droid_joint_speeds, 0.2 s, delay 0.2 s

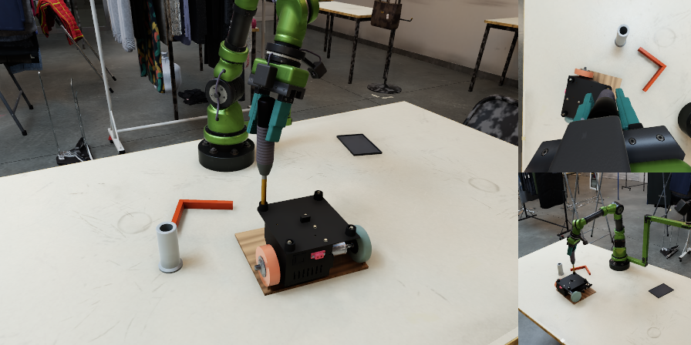R joints -40 14 -53 94 -164 -80 -93, 408 -100 267, 10 -33 -94, -96 -29 0, 38. Camera 999 -427 557, -77 42 -49, 47 88 2

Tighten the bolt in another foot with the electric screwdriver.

[0.00, 0.00, 0.00, 0.00, 0.00, 0.00, 0.00, 0.70]
